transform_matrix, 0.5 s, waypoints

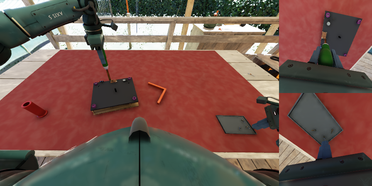R 268 -555 37, 0 0 -100, 85 -52 0, 0. L 548 185 220, -1 -1 -100, -98 -17 1, 35. Base. Head 0 50. Camera 107 0 475, 64 0 -77, 0 -100 0
right matrix: 0.525 0.851 0.000 0.268 0.851 -0.525 -0.002 -0.555 -0.001 0.001 -1.000 0.037; gripper: 0.000
left matrix: 0.175 -0.985 -0.008 0.548 -0.985 -0.175 -0.007 0.185 0.006 0.009 -1.000 0.220; gripper: 0.035
base: 0.000 0.000 0.000
head: 0.000 0.872

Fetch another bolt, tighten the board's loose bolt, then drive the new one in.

right matrix: 0.525 0.851 0.002 0.268 0.851 -0.525 -0.003 -0.555 -0.002 0.004 -1.000 0.034
left matrix: 0.174 -0.985 -0.007 0.548 -0.985 -0.174 -0.008 0.185 0.006 0.008 -1.000 0.221; gripper: 0.001
head: 0.000 0.871
